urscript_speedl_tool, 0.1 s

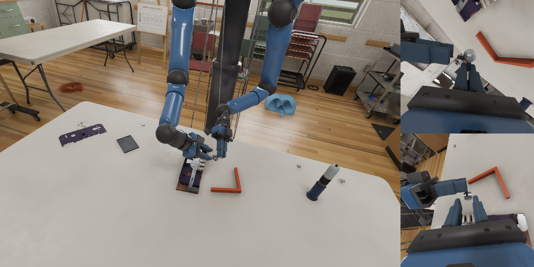R 85 589 578, 76 62 20, -5 36 -93, 28. L 143 593 584, -6 40 -92, 78 59 21, 9. Base. Camera 724, 5 64 77, 100 -8 0

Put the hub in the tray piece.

speedl(in_tool([-0.048, -0.027, -0.086, -0.13, -0.11, -0.29]), a=5) # right
rq_move(179) # right
speedl(in_tool([0.050, -0.050, 0.046, -0.14, 0.58, 0.37]), a=5) # left
rq_move(255) # left
set_base([0.000, 0.000, 0.00])
